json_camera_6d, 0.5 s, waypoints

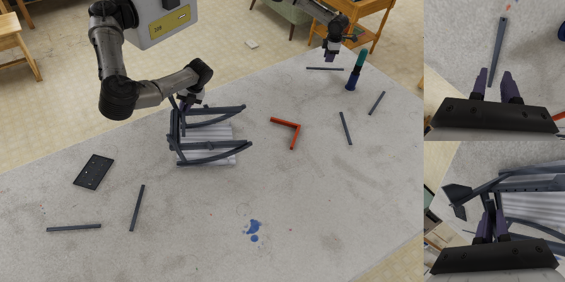R -106 -133 1266, -36 61 70, 93 19 31, 11. L 572 -410 1614, 2 65 76, -9 76 -64, 28. Base. Camera 1064, -2 -64 -77
{"right": {"position": [-0.106, -0.133, 1.266], "rotation": [-0.057, -0.764, 0.642, 0.929, 0.195, 0.314], "gripper": 0.011}, "left": {"position": [0.572, -0.410, 1.614], "rotation": [0.996, 0.053, -0.072, -0.087, 0.761, -0.643], "gripper": 0.028}, "base": [0.000, 0.000, 0.000]}

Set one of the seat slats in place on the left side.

{"right": {"position": [-0.119, -0.114, 1.287], "rotation": [-0.050, -0.770, 0.636, 0.927, 0.201, 0.316], "gripper": 0.000}, "left": {"position": [0.570, -0.380, 1.646], "rotation": [0.992, 0.076, -0.102, -0.124, 0.759, -0.639], "gripper": 0.028}, "base": [0.000, 0.000, 0.000]}
